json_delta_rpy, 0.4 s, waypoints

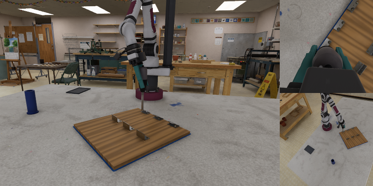R 295 19 141, 6 33 -94, 99 -17 0, 38. Camera 1015 151 295, -95 -20 -26, -21 98 2

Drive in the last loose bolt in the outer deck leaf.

{"arm": {"position": {"x": -0.8, "y": -0.4, "z": 5.8}, "rotation": {"roll": -0.9, "pitch": -0.1, "yaw": -0.2}, "grip": 0.35}}
